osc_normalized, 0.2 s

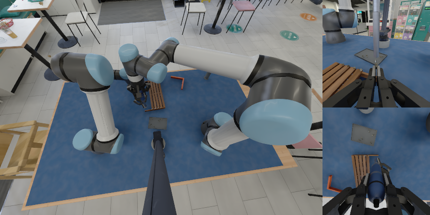R 281 69 281, 0 0 -100, -5 100 0, 30. L 308 80 61, -90 -38 -21, -39 92 0, 2. Camera -99 -8 843, 43 -6 -90, -13 -99 0

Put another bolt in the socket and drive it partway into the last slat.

[0.001, -0.001, -0.006, 0.000, 0.000, 0.000, 1.00, 0.000, 0.000, 0.000, 0.000, 0.000, 0.000, 1.00]
